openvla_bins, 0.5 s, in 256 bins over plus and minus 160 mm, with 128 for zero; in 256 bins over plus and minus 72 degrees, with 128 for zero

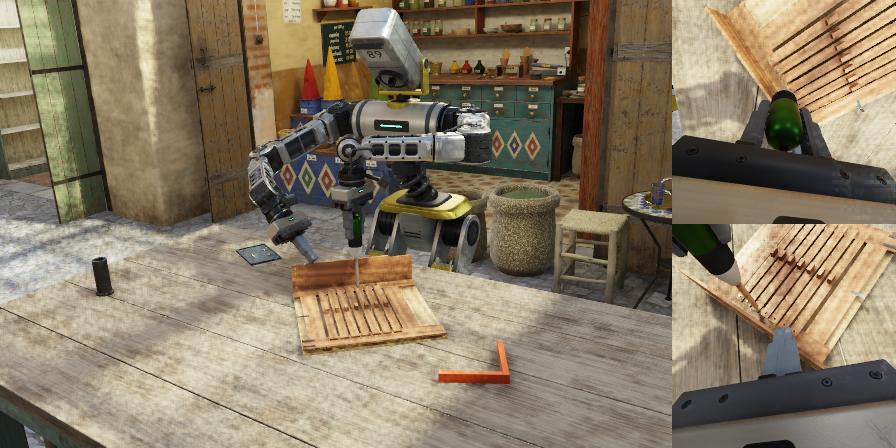R -61 84 1641, 61 77 -21, -60 27 -75, 0. L 46 19 1604, 6 95 29, -60 27 -75, 36. Base. Camera 677, -6 -95 -30

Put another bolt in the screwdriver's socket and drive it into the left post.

128 128 128 128 128 128 0 128 124 127 128 128 128 59 128 128 128
